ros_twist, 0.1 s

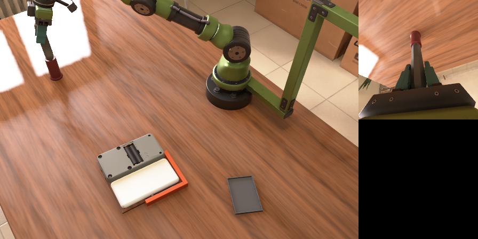R 470 -454 185, 33 -11 -94, 30 95 0, 34. Camera 687 625 912, -39 -52 -76, -80 59 0

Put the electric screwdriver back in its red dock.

twist: {linear: {x: -0.005, y: -0.001, z: -0.006}, angular: {x: 0.03, y: 0.02, z: 0.00}}
gripper: {position: 0.024}
